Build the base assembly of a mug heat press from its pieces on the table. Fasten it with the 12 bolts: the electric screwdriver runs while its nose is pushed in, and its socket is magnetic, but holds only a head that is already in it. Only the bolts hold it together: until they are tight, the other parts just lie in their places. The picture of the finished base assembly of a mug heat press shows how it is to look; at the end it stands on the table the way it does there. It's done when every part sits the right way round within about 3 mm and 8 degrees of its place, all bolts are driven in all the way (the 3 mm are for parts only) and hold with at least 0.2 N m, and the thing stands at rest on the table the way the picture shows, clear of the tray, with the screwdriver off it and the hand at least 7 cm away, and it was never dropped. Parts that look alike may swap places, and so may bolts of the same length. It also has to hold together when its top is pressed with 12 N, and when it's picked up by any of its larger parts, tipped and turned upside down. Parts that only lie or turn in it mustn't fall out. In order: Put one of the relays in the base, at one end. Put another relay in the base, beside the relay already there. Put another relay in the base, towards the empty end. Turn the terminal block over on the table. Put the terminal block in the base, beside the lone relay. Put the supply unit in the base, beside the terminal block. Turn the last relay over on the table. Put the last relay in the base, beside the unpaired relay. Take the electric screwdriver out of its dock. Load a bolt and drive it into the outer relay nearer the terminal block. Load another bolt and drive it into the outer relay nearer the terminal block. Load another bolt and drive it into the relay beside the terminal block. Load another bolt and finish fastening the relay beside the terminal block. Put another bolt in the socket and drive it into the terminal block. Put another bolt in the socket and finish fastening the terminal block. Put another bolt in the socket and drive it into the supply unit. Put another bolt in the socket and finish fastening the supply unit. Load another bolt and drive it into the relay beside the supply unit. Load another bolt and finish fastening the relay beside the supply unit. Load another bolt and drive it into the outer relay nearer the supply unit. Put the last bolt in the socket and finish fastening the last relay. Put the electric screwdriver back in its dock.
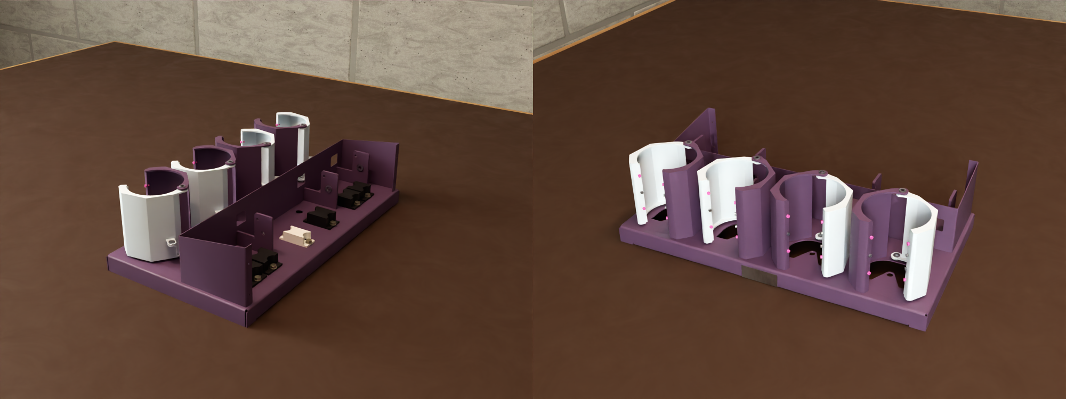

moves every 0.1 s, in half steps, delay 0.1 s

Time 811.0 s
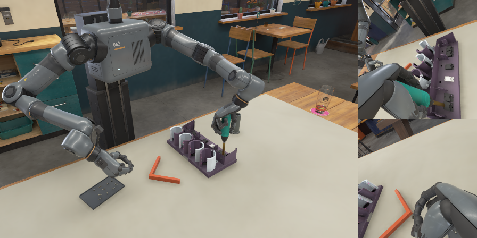C531 R451658433558550565548543424000t518539607i524551609m506544568r487542560e337602471 L546640461510599486597488480028t517475624i526429624m506432624r486457556e528582538

R565492535526500478500 Li500515496m499510497
R567492534526500478500 Li500515496m499510497
R567492534527500480500 Li500515496m499510497
R566496536527500480500 Li500515496m499510497
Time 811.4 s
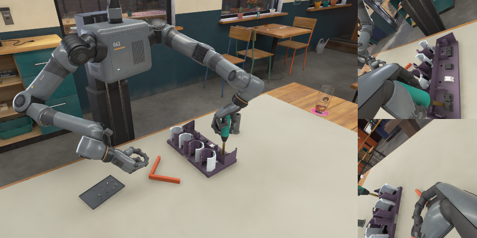C531 R467655442564523574557549435000t518539607i524551609m506544568r487542560e347614471 L546641461510599486597488480028t517475624i526429624m506432624r486457556e528582538

R565500535527500480500 L501510502i500515496m499510497
R562502531525500481500 Li500515496m499510497
R552504528522500484500 L500510500i500515496m499510497
R540508522515500488500 Li500515496m499510497
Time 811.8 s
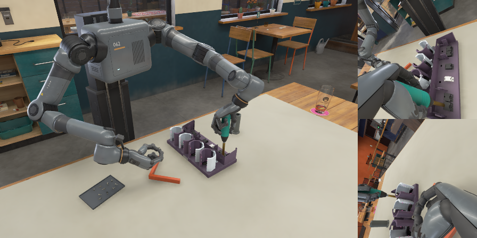C531 R480654449565500576565552445000t518539607i524551609m506544568r487542560e357623473 L546641461510599486597488480028t517475624i526429624m506432624r486457556e528582538

R525508512510500492500 L500510500i500515496m499510497
R515506505507500495500 Li500515496m499510497
Li500515496m499510497
Li500515496m499510497
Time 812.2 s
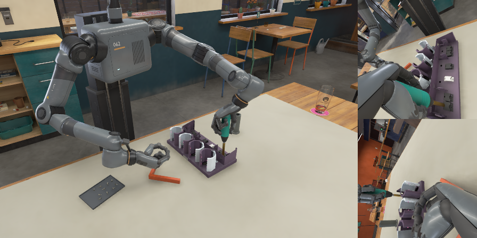C531 R484655451565493576567552448000t518539607i524551609m506544568r487542560e361625474 L546641461510599486597488480028t517475624i526429624m506432624r486457556e528582538

Li500515496m499510497
L501510502i500515496m499510497
Li500515496m499510497
Li500515496m499510497
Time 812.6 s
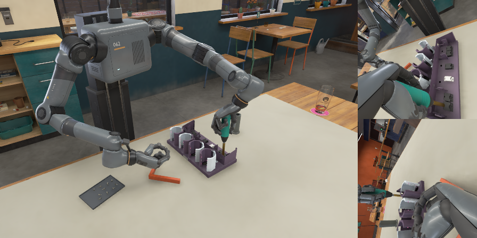C531 R484655451565493576567552448000t518539607i524551609m506544568r487542560e361625474 L546641461510599486597488480028t517475624i526429624m506432624r486457556e528582538

L500510500i500515496m499510497
Li500515496m499510497
Li500515496m499510497
L501510502t498473491i500516496m499508497
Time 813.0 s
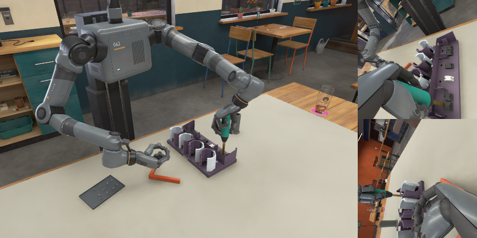C531 R484655451565493576567552448000t518539607i524551609m506544568r487542560e361625474 L546641461510598486597488481027t521475624i526429625m506433624r486457556e528582538

Li500516496m499507497
Li500516496m499508497
Li500516496m499509497
Li500516496m499509497
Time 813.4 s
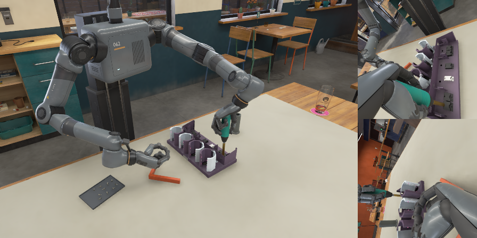C531 R484655451565493576567552448000t518539607i524551609m506544568r487542560e361625474 L546641461510598486597488481028t519475624i526429624m506432624r486457556e528582538

L501508502i500516496m499509497
L501504502i500516496m499509497
L501500502t499474491i500516496m499509497
L500494500i500516496m499509497e505492502
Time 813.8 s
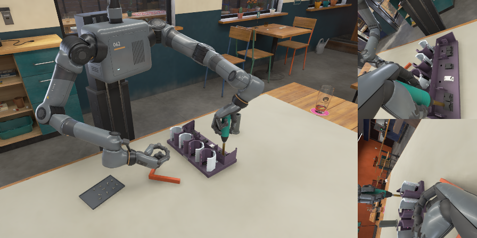C531 R484655451565493576567552448000t518539607i524551609m506544568r487542560e361625474 L546641461510599486597488480028t519475624i526429624m506432624r486457556e528582538

L498486501i500516496m499509497
L501476502i500515496m499509497
L500466500t500473491i500515496m499509496
L498466501i500515496m499510496
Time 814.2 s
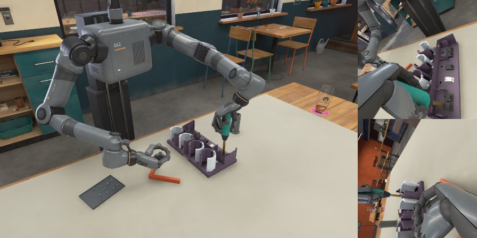C531 R484656451565493576567552448000t518539607i524551609m506544568r487542560e361626474 L547638461509599486597488480028t517475623i526429624m506431624r486457556e530581539

L496478501i500515496m499510496
L500486500i500515496m499510497
Li500515496m499510497
R501500502 L501496502i500515496m499510496
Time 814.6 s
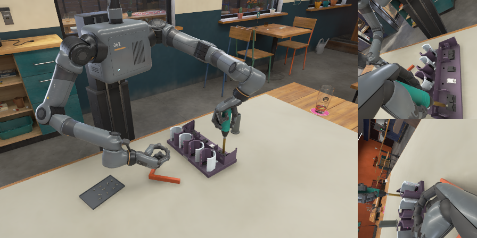C531 R484655451565493576567552448000t518539607i524551609m506544568r487542560e361625474 L546634461510599486597488480028t517475623i526429624m506431624r486457556e530579539

Li500515496m499510496
Li500515496m499510496
Li500515496m499510497
Li500515496m499510497
Li500515496m499510497
Li500515496m499510496
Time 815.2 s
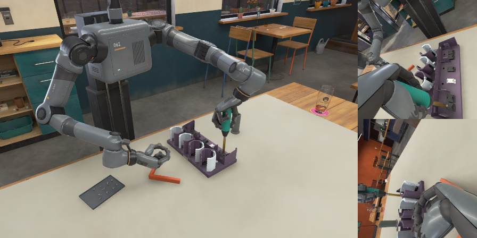C531 R484656451565493576567552448000t518539607i524551609m506544568r487542560e361626474 L546634461509599486597488480028t517475623i526429624m506431624r486457556e530579539

Li500515496m499510496
Lt502473491i500515496m499510496
Li500515496m499510496
Li500515496m499510497
Li500515496m499510497
Li500515496m499510497
Li500515496m499510496
Li500515496m499510496
Li500515496m499510496
Li500515496m499510497
Li500515496m499510497
Li500515496m499510497
Li500515496m499510496
Li500515496m499510496
Lt503473491i500515496m499510496
Li500515496m499510496
Li500515496m499510497
Li500515496m499510497
Li500515496m499510497
Li500515496m499510496
Li500515496m499510496
Li500515496m499510496
Li500515496m499510497
Li500515496m499510497
Li500515496m499510497
Li500515496m499510496
Li500515496m499510496
Li500515496m499510496
Li500515496m499510496
Li500515496m499510496
Li500515496m499510497
Li500515496m499510497
Li500515496m499510497
Li500515496m499510496
Li500515496m499510496
Li500515496m499510496
Li500515496m499510496
Li500515496m499510496
Li500515496m499510497
Li500515496m499510497
Li500515496m499510497
Li500515496m499510496
Li500515496m499510496
Li500515496m499510496
Li500515496m499510496
Li500515496m499510496
Li500515496m499510496
Li500515496m499510497
Li500515496m499510497
Li500515496m499510497
Li500515496m499510496
Li500515496m499510496
Li500515496m499510496
Li500515496m499510496
Li500515496m499510496
Li500515496m499510496
Li500515496m499510497
Li500515496m499510497
Li500515496m499510497
Li500515496m499510496
Li500515496m499510496
Li500515496m499510496
Li500515496m499510496
Li500515496m499510496
Li500515496m499510496
Li500515496m499510497
Li500515496m499510497
Lt502473491i500515496m499510497
L498494501i500515496m499510496
L496484501500502500500i500515496m499510496
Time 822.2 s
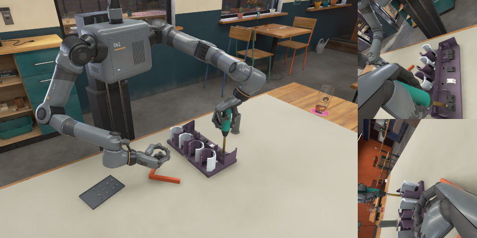C531 R484656451565493576567552448000t518539607i524551609m506544568r487542560e361626474 L546634461509599486597488480028t517475623i526429624m506431624r486457556e530579539

L494470500500504500500i500515496m499510496
L485452499500506500500i500515496m499510496
L475438500500508500500i500515496m499510496
L462428501500510500500i500515496m499510496
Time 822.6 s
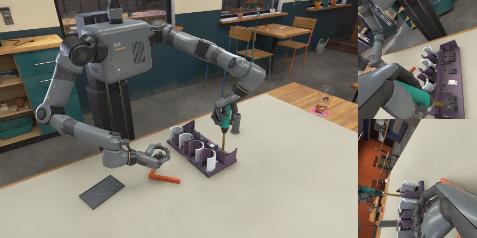C531 R484656451565493576567552448000t518539607i524551609m506544568r487542560e361626474 L544626461509599486597488477028t517475623i526429624m506431624r486457556e532576540

L449424501500512500500i500515496m499510497e510468505
L436428499501512502500i500515496m499510497e510458505
L425438498503512501500i500515496m499510497
L417450499503512501500i500515496m499510496
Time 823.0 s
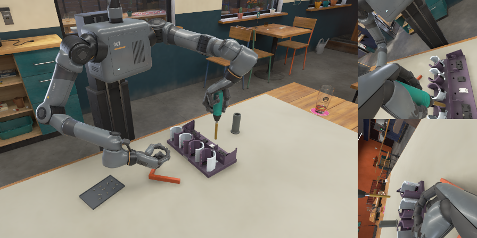C531 R484655451565493576567552448000t518539607i524551609m506544568r487542560e361625475 L534613461508599485594488470028t517475623i526429624m506431624r486457556e533571542

R501500502 L411458499500514500500i500515496m499510496e504474499
R507500508e499504496 L407470501501514502500i500515496m499510496e503468497
R513498519 L407480501501512502500i500515496m499510496
R523496528 L406494499501512502500i500515496m499510496
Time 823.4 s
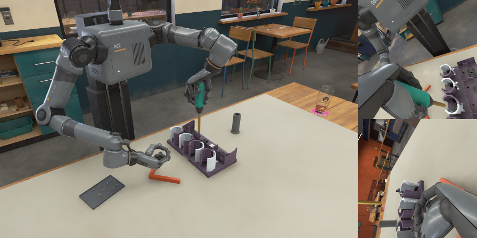C531 R484656452565493576567553448000t518539607i524551609m506544568r487542560e361626474 L515604461507599485591488460028t517475623i526429624m506431624r486457556e534566541

R526500533 L413512501501512502500i500515496m499510496
R528498533 L430520499500510500500i500515496m499510496
R525500529 L449524499500508500500i500515496m499510497
R519500523 L466520499i500515496m499510497
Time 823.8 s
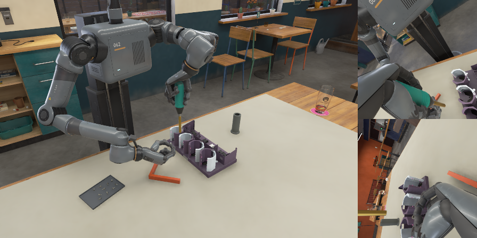C531 R491655459565493576567552448000t518539607i524551609m506544568r487542560e363627475 L496607460506599485587488452028t517475623i526429624m506431624r486457556e531569537

R512500515 L481514500501504502500i500515496m499510496
L492506501i500515496m499510496
Li500515496m499510496
Li500515496m499510496
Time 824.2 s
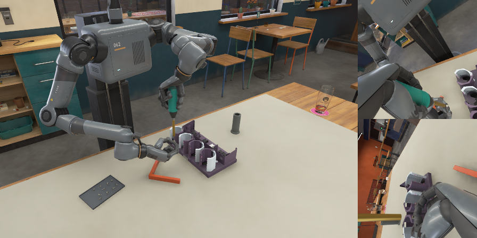C531 R493656461565493576567552448000t518539607i524551609m506544568r487542560e364628475 L492610460504599485586489450028t517475623i526429624m506431624r486457556e530570536

Li500515496m499510496
Li500515496m499510497
Li500515496m499510497
Li500515496m499510497
Li500515496m499510496
Li500515496m499510496
Li500515496m499510496
Li500515496m499510496
Li500515496m499510496
Li500515496m499510496
Li500515496m499510497
Li500515496m499510497
Li500515496m499510497
Li500515496m499510496
Li500515496m499510496
Li500515496m499510496
Li500515496m499510496
Li500515496m499510496
Li500515496m499510496
Li500515496m499510497
Li500515496m499510497
Li500515496m499510497
Li500515496m499510496
Li500515496m499510496
Li500515496m499510496
Li500515496m499510496
Li500515496m499510496
Li500515496m499510497
Li500515496m499510497
Li500515496m499510497
Li500515496m499510496
Li500515496m499510496
Li500515496m499510496
Li500515496m499510496
Li500515496m499510496
Li500515496m499510497
Li500515496m499510497
Li500515496m499510497
Li500515496m499510496
Li500515496m499510496
Li500515496m499510496
Lt503473491i500515496m499510496
Li500515496m499510496
Li500515496m499510497
Li500515496m499510497
Li500515496m499510497
Li500515496m499510496
Li500515496m499510496
Li500515496m499510496
Li500515496m499510496
Li500515496m499510496
Li500515496m499510497
Li500515496m499510497
Li500515497m499510497
Li500515496m499510496
Li500515496m499510496
Li500515496m499510496
L499502503i500514496m499510497
L499508503i500514496m499510497e504498505
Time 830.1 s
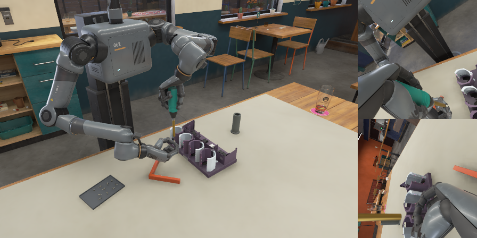C531 R493656461565493576567552448000t518539607i524551609m506544568r487542560e364628475 L492610460504599485586489450028t517475623i526429625m506431624r486457556e530570536

L501514502500498500500i500514496m499510497
L501518502i500515496m499510496
L499518503t502473491i500515496m499510496
L499514503i500515496m499510496
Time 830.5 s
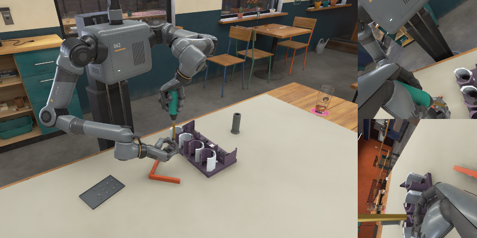C531 R493655461565493576567552448000t518539607i524551609m506544568r487542560e364628475 L492613460504599485586489451028t517475623i526429624m506431624r486457556e531571537

R499498503 L498508501i500514497m499510497
L498504501i500514497m499510497
Li500515496m499510496
L500500500i500515496m499510496
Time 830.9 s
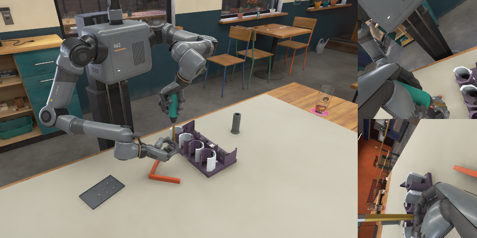C531 R493655461565493576567552448000t518539607i524551609m506544568r487542560e363628475 L492616460504599485586489451028t517475623i526429625m506431624r486457556e530572537

L501500502498494501500i500515496m499510496
L499498504498490501500i500515496m499510496
L499496503499490498500i500515496m499510496
R500498500 L496498499499494498500i500515496m499510496
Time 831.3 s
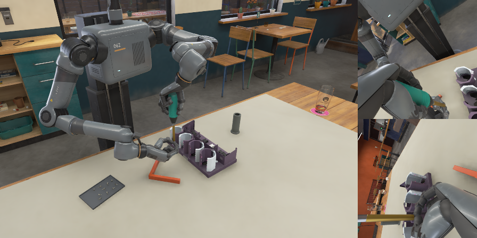C531 R493655461565493576567552448000t518539607i524551609m506544568r487542560e363628475 L492616461505599485588489454028t517475623i526429625m506431624r486457556e531573538

L499498498500502500500i500515496m499510497
L504498499500508500500i500515496m499510497
L503498501500512500500i500515496m499510497
L499498504500514500500i500515496m499511496
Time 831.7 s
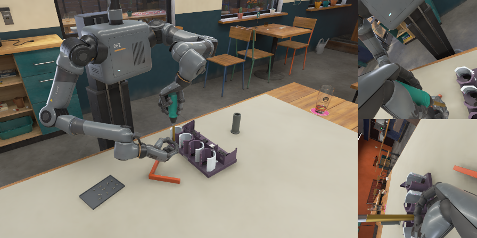C531 R493655461565493576567552448000t518539607i524551609m506544568r487542560e364628475 L492616460505599485588489454028t517475623i526429625m506431624r486457556e531573537

L497498503500512500500i500515496m499511496
L496498499499510498500t503473491i500514496m499510496
L499500498499504498500i500514496m499510496
L502500499500496500500i500514496m499510496
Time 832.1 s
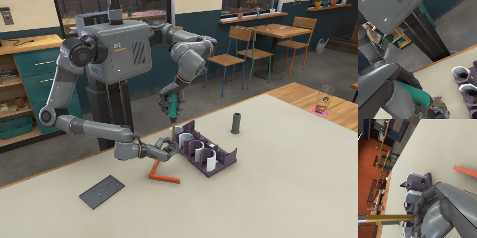C531 R493655461565493576567552448000t518539607i524551609m506544568r487542560e364628475 L492616461504599485583488446028t517475623i526429624m506431624r486457556e530572536

L503500501500492500500i500515497m499510497
L501502502500490500500i500515497m499510497
R501500502i500497498 Li500515497m499510497
L498498501i500515496m499510496
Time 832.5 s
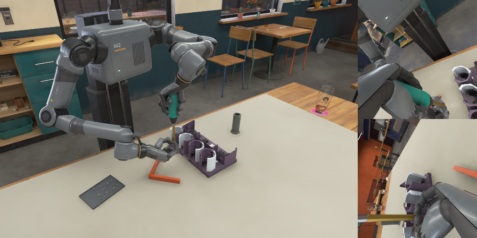C531 R493656461565493576567552448000t517539607i524551609m506544568r487542560e364628475 L492616460504599485586489450028t517475623i526429625m506431624r486457556e530573537

L498494501i500515496m499510496
L498490501i500515496m499510496
L500488500i500514496m499510497
L500484500i500514496m499510497
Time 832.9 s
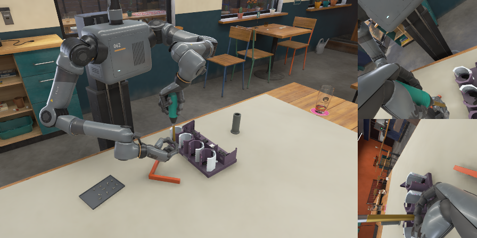C531 R493655461565493576567552448000t518539607i524551609m506544568r487542560e364628475 L492616460505599485586488451028t517475623i526429625m506431624r486457556e530573537

Li500515496m499510497
R498500501t500502499i500498499 Li500515496m499510496
Li500515496m499510496
Li500515496m499510496
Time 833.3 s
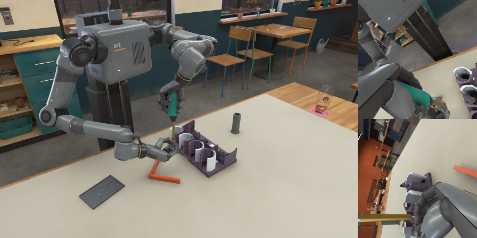C531 R493655461565493576567552448000t518540607i524550608m506544568r487542560e364628475 L492614460505599485586488450028t517475623i526429625m506431624r486457556e530572537

Rt500501500 Li500515496m499510496
L501496502i500515496m499510497
L501494502i500515496m499510497
L498490501i500515496m499510497
L498484501i500515496m499510496
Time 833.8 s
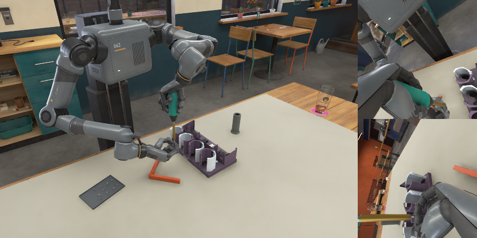C531 R493655461565493576567552448000t518540607i524550608m506544568r487542560e364628475 L492614460505599485586489451028t517475623i526429624m506431624r486457556e531572537

L500482500i500515496m499510496
L501482502i500515496m499510496
L501484502i500515496m499510497
L500486500i500514496m499510497
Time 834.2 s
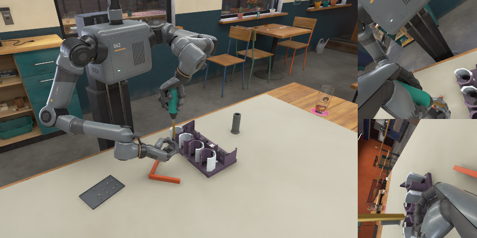C531 R493655461565493576567552448000t518540607i524550608m506544568r487542560e364628475 L492611460505599485586488451028t517475623i526429624m506431624r486457556e531571536

L498490501i500514496m499510497
L498494501i500514496m499510496
Li500515496m499510496
Li500515496m499510496
Li500514497m499510497
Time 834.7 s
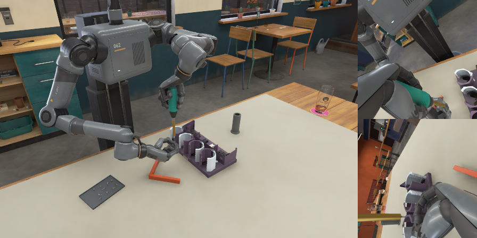C531 R493655461565493576567552448000t518540607i524550608m506544568r487542560e364628475 L492609460505599485586488451028t517475623i526429624m506431624r486457556e531570536

Li500514497m499510497
Li500514497m499510497
Li500515496m499510496
Li500515496m499510496
Li500515496m499510496
Li500515496m499510496
Li500514496m499510497
Li500514496m499510497
Li500514497m499510497
Li500514496m499510496
Li500515496m499510496
Li500515496m499510496
Li500514497m499510497
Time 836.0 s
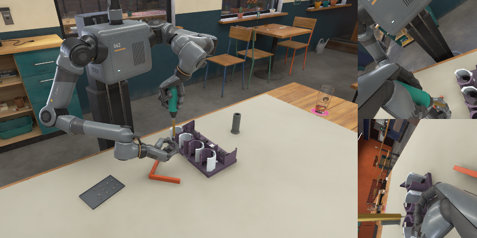C531 R493655461565493576567552448000t518540607i524550608m506544568r487542560e364628475 L492609460505599485586488451028t517475623i526429624m506431624r486457556e530570536

Li500514497m499510497
Li500514497m499510497
Li500515496m499510496
Li500515496m499510496
Li500515496m499510496
Li500514496m499510496
Li500514496m499510497
Li500514496m499510497
Li500514497m499510497
Li500514496m499510496
Li500514496m499510496
Li500515496m499510496
Li500514497m499510497
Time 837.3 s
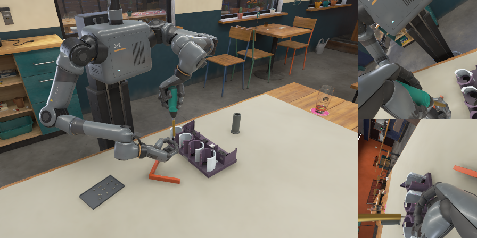C531 R493655461565493576567552448000t518540607i524550608m506544568r487542560e364628475 L492609460505599485586488451028t517475623i526429624m506431624r486457556e530570536

Li500514497m499510497
Li500514497m499510497
Li500515496m499510496
Li500515496m499510496
Li500515496m499510496
Li500514496m499510496
Li500514496m499510496
Li500514497m499510497
Li500514497m499510497
Li500514497m499510497
Li500515496m499510496
Li500515496m499510496
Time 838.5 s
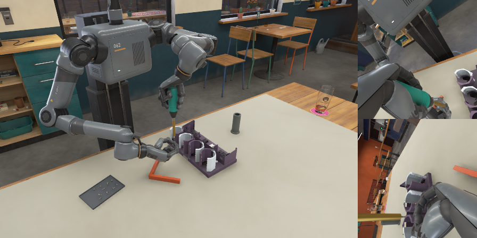C531 R493655461565493576567552448000t518540607i524550608m506544568r487542560e364628475 L492609460505599485586488451028t517475623i526429625m506431624r486457556e530570536

Li500515496m499510496
Li500514496m499510496
Li500514496m499510497
Li500514496m499510497
Li500514497m499510497
Li500514496m499510496
Li500514496m499510496
Li500515496m499510496
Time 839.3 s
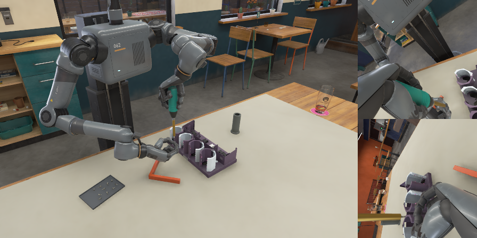C531 R493655461565493576567552448000t518540607i524550608m506544568r487542560e364628475 L492609460505599485586488451028t517475623i526429625m506431624r486457556e530570536

Li500514497m499510497
Li500514497m499510497
Li500514497m499510497
Li500515496m499510496
Li500515496m499511496
Li500515496m499511496
Li500514496m499510496
Li500514496m499510496
Li500514497m499510497
Li500514497m499510497
Li500514497m499510497
Li500515496m499510496
Li500515496m499510496
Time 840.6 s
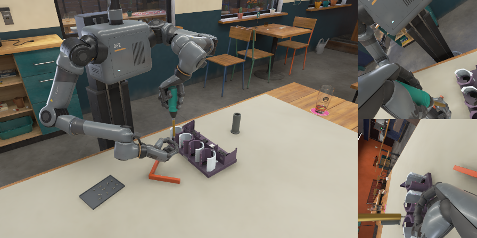C531 R493655461565493576567552448000t518540607i524550608m506544568r487542560e364628475 L492609460505599485586488451028t517475623i526429625m506431624r486457556e530570536

Li500515496m499510496
Li500514496m499510496
Li500514496m499510496
Li500514497m499510497
Li500514497m499510497
Li500514497m499510497
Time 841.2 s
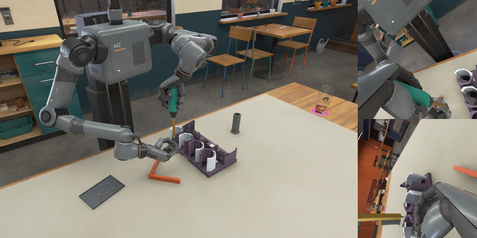C531 R493655461565493576567552448000t518540607i524550608m506544568r487542560e364628475 L492609460505599485586488451028t517475623i526429625m506431624r486457556e530570536

Li500515496m499510496
Li500515496m499510496
Li500515496m499510496
Li500514496m499510496
Li500514496m499510497
Rt500498500i501503500m500500503r500499502 L498494501i500514497m499510497
Rt500494501i501508501m500500506r500499505 L498490501i500514497m499510497
R497500497t500493501i501510501m500500506r500499506 L499486503i500514496m499510496
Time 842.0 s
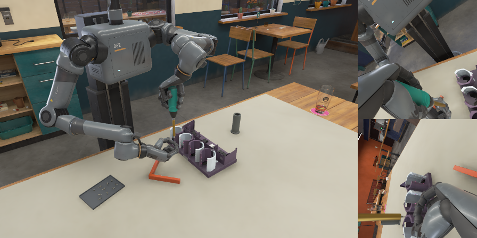C531 R493655461565493576567552448000t518540607i524550608m506544568r487541561e364628475 L492609460505599485586488451028t517475623i526429624m506431624r486457556e530570536

R490500491t500496501i501506501m500500504 L501482502500498500500t503473491i500515496m499510496
R480498479t499497500i500504500m500500502 L503480501i500515496m499510496
R465498468496502501500 L511476500500498500500i500514497m499510497
R451496456491504505500 L526472502500496500500i500514497m499510497
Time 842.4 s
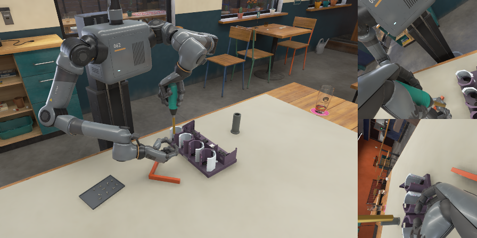C531 R491655459565493576567552447001t518534608i525559609m506544574r487540566e363628475 L492606461505599485587488451028t517475623i526429624m506431624r486457556e531569536

R434494451487506511500t500499500 L546470503500494500500i500514497m499510497
R422492451479510518500 L570472507500490500500i500515496m499510496
R413496456471516527500 L588482510500488500500i500515496m499510496
R407498463467518533500 L597496511500488500500i500515496m499510496e515490524
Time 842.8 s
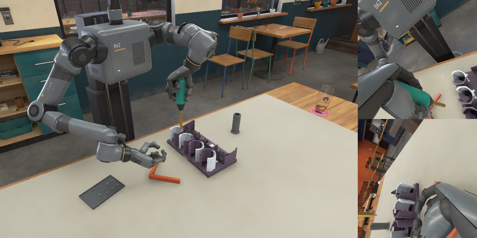C531 R477655448569507572560552439003t517532607i525560609m506544575r487541566e352621474 L502601461505599485589488455028t517475623i526429625m506431624r486457556e533566539

R405502465465520533500 L601510509500488500500i500514496m499510496
R405506465464522536500 L602522507500488500500i500514496m499510497
R407512463465522540500 L597534506499488498500i500514496m499510497
R407518463468522541500 L592546508499488498500i500514497m499510497
